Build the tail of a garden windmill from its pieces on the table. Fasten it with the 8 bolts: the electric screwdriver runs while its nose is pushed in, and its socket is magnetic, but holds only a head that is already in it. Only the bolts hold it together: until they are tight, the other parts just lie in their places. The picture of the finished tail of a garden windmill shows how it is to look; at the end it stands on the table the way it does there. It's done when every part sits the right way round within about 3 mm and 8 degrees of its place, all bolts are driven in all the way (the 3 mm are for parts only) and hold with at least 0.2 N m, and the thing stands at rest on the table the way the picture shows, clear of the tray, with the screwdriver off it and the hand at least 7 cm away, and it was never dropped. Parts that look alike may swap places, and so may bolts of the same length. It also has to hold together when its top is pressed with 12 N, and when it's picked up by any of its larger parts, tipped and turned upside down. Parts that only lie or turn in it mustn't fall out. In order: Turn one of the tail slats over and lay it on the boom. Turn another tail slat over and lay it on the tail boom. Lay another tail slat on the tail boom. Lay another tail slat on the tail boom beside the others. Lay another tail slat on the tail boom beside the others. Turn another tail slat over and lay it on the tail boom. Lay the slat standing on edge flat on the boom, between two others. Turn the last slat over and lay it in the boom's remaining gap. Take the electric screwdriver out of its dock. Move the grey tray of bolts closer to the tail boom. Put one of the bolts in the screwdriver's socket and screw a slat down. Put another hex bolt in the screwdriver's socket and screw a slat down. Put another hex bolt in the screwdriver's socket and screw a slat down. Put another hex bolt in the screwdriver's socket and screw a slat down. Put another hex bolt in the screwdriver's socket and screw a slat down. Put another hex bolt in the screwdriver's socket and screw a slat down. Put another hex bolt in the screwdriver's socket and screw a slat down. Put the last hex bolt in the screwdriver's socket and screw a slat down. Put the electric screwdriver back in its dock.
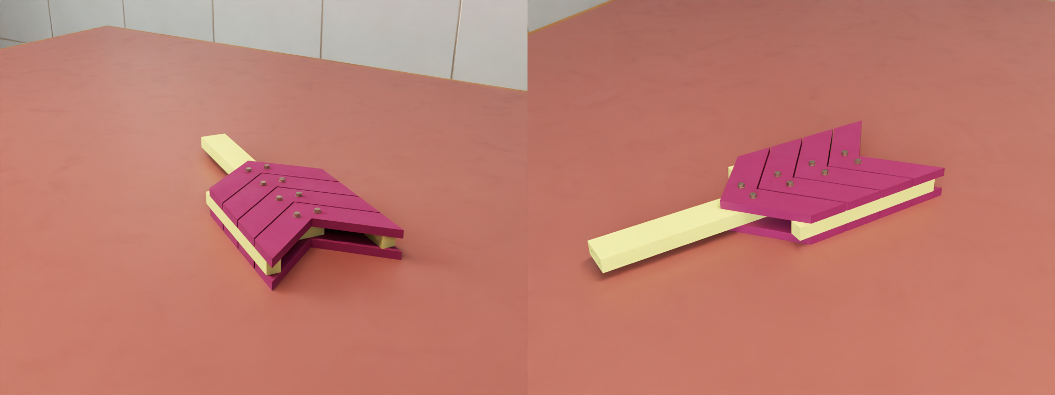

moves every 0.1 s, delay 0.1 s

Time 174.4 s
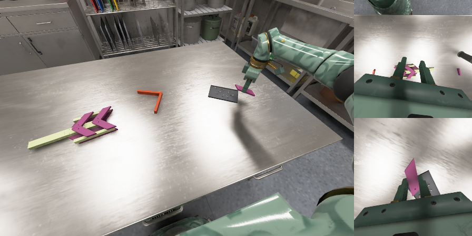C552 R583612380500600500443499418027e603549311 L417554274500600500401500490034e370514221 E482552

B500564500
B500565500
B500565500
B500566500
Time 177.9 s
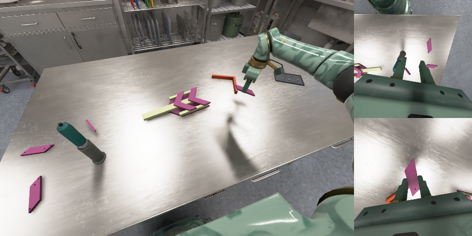C552 R583612380500600500443499418027e603549311 L417554274500600500401500490034e370514221 E482552

R478498496500485500500
R468498495500478500500
R460497495500473500500
R454496495500469500500
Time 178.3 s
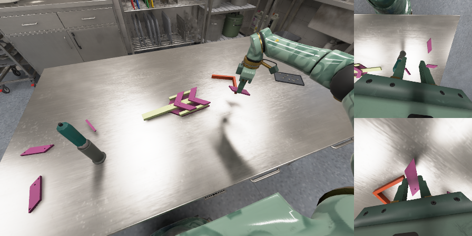C552 R574611379500600500463500407027e601549312 L417554274500600500401500490034e370514221 E482552

R451496494499467501500
R451496493499468501500
R450495493500467500500
R450495494500467500500
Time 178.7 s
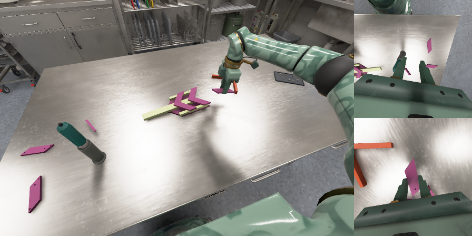C552 R553610377500600499511499401027e593548317 L417554274500600500401500490034e370514221 E482552

R452495494500469501500
R454496494500470501500
R455497494500470501500
R452496494500468500500
